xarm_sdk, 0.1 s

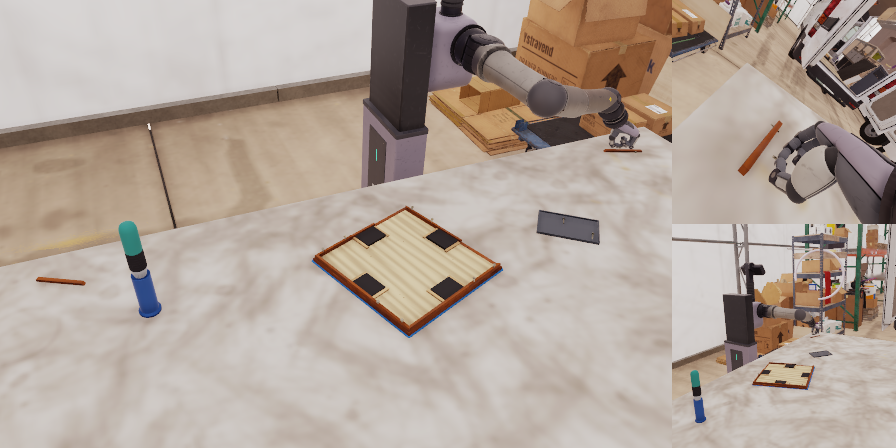R 451 -368 27, 4 13 -99, 94 -33 0, 0, tips 15 34 90, 16 45 91, 5 37 57, -8 35 51. Base. Camera -857 -1492 914, 27 74 -61, 94 -35 0
arm.set_servo_cartesian([451.4, -367.5, 26.6, -179.8, -7.6, 70.5])
arm.set_gripper_position(0)
arm.move_thumb(15.1, 33.9, 90.0)
arm.move_index(15.7, 45.0, 91.2)
arm.move_middle(5.5, 37.3, 56.8)
arm.move_ring(-8.2, 35.1, 50.8)
base.move(0.0, 0.0, 0.0)

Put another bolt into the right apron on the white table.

arm.set_servo_cartesian([450.2, -368.0, 26.1, -179.9, -7.6, 70.5])
arm.set_gripper_position(2)
arm.move_thumb(15.1, 35.9, 88.9)
arm.move_index(15.7, 43.2, 90.3)
arm.move_middle(5.5, 37.4, 56.7)
arm.move_ring(-8.2, 35.1, 50.5)
base.move(0.1, 0.0, 0.0)
